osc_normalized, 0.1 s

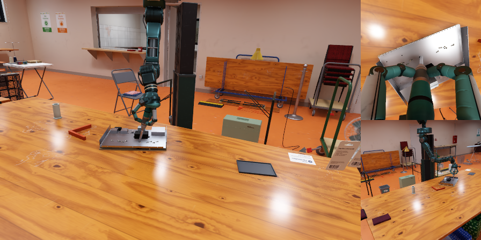R 161 477 114, 23 -3 -97, 51 -85 15, 24, tips 0 -21 136, 19 11 136, -16 9 136. Base. Camera 200 1485 494, -19 -92 -34, -98 19 5

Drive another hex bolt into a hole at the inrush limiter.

[0.014, -0.002, -0.002, 0.018, 0.044, -0.048, 0.88, 0.000, 0.001, -0.006, 0.000, 0.000, 0.000, 0.000, 0.000, 0.000, 0.000, 0.000, 0.000]
